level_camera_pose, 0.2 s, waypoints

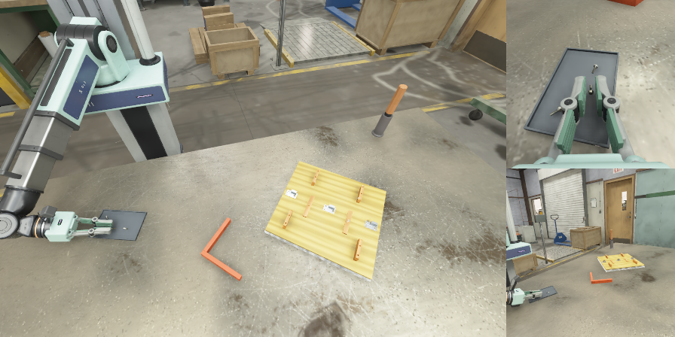R -453 648 305, 93 34 14, 15 1 -99, 11. Base. Camera 670, -1 77 64, 100 1 0
R387662326593534514515501401011 B500500500

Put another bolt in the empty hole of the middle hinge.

R387663326
